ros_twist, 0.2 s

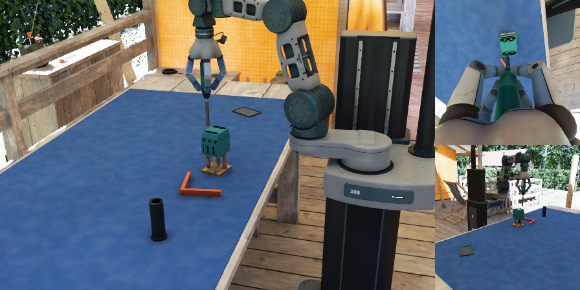R -65 -520 319, 0 0 -100, 91 42 0, 28, tips 0 -20 156, 22 0 156, 0 27 157, -24 0 157. Base. Camera 1490 34 823, -87 -29 -40, -31 95 -3

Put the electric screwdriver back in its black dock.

twist: {linear: {x: 0.000, y: 0.000, z: 0.000}, angular: {x: 0.00, y: 0.00, z: 0.00}}
gripper: {position: 0.013}
thumb: {thumb_x: 0.000, thumb_y: 0.000, thumb_z: 0.000}
index: {index_x: 0.000, index_y: 0.000, index_z: 0.000}
middle: {middle_x: 0.000, middle_y: 0.000, middle_z: 0.000}
ring: {ring_x: 0.000, ring_y: 0.000, ring_z: 0.000}
cmd_vel: {linear: {x: 0.189, y: 0.000}, angular: {z: 0.01}}
